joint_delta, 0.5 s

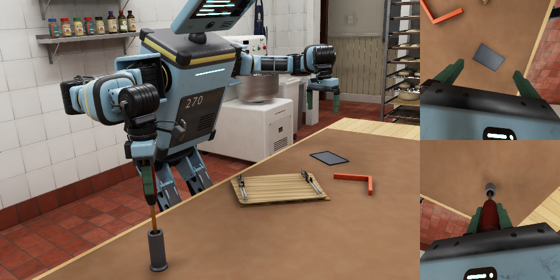R joints 118 76 -90 75 91 -94 -45, 472 -602 983, 0 1 -100, 69 -72 -1, 30. L joints 101 55 -68 108 87 -104 131, 479 298 992, 1 1 -100, -98 18 -1, 110. Torso joints 430. Base. Camera 1174 -1157 1352, -64 71 -29, 75 65 -6

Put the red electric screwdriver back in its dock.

R425500488500505587499470 L499500500500500501500500 B500500500
